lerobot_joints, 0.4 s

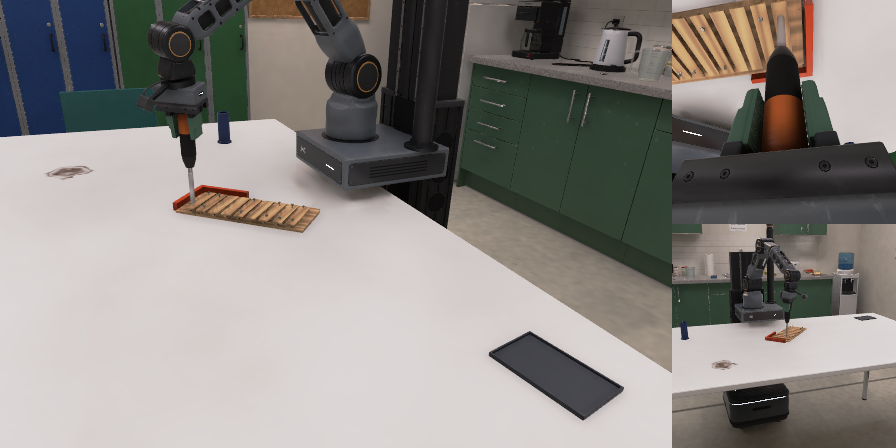R joints -14 31 93 -6 64 -33, 519 95 191, -10 -12 -99, 76 -65 0, 33. Torso joints 480. Base. Camera 726 1208 469, -42 -81 -41, -89 45 3
{"j1.pos": -13.8, "j2.pos": 31.0, "j3.pos": 92.7, "j4.pos": -5.9, "j5.pos": 63.8, "j6.pos": -32.7, "grip.pos": 35, "t1.pos": 479.9, "forward.pos": 0.0, "left.pos": 0.0, "turn_left.pos": 0.0}

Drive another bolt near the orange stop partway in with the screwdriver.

{"j1.pos": -13.7, "j2.pos": 31.2, "j3.pos": 92.3, "j4.pos": -6.0, "j5.pos": 64.0, "j6.pos": -32.7, "grip.pos": 0, "t1.pos": 480.0, "forward.pos": 0.0, "left.pos": 0.0, "turn_left.pos": 0.0}
